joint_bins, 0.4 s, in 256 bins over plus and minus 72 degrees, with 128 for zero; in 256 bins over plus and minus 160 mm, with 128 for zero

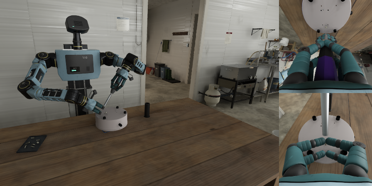R joints 53 24 -67 84 -78 58 -152, 462 77 890, -15 80 -58, 98 18 0, 0, tips 19 -7 109, 19 8 109, -19 8 109, -19 -8 110. L joints 50 62 -37 116 -79 82 55, 444 164 1025, 10 -59 -80, 99 16 1, 0, tips 21 3 130, 19 -8 132, -19 -4 130, -19 8 131. Torso joints 684. Base. Camera 1442 -149 1320, -85 42 -30, 44 90 2

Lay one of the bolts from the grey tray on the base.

128 128 128 128 128 128 128 29 128 124 128 128 131 128 128 131 128 128 125 128 128 128 128 128 128 128 128 0 128 128 128 128 128 128 128 128 128 128 128 128 128 128 128 128
